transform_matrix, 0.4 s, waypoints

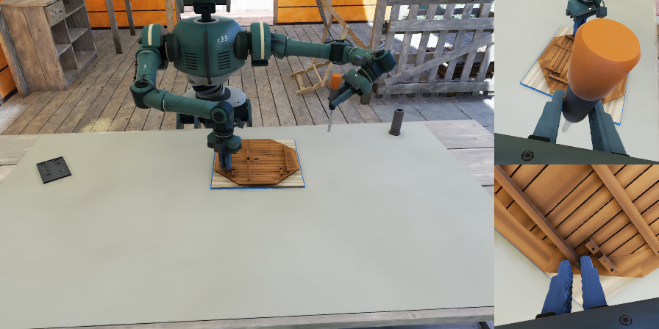R 480 59 42, 1 1 -100, 50 87 1, 12. L 406 442 247, 13 -79 -60, -99 -17 1, 29. Base. Camera 1610 95 793, -83 3 -55, 5 100 -1
right matrix: -0.866 0.501 0.005 0.480 0.501 0.866 0.005 0.059 -0.002 0.007 -1.000 0.042; gripper: 0.012
left matrix: 0.107 -0.986 0.129 0.406 -0.587 -0.167 -0.792 0.442 0.803 0.009 -0.596 0.247; gripper: 0.029
base: 0.000 0.000 0.000

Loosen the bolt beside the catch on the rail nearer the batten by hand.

right matrix: -0.315 0.949 0.001 0.481 0.949 0.315 0.002 0.060 0.002 0.002 -1.000 0.041
left matrix: 0.107 -0.986 0.129 0.406 -0.586 -0.167 -0.793 0.442 0.804 0.009 -0.595 0.247; gripper: 0.000
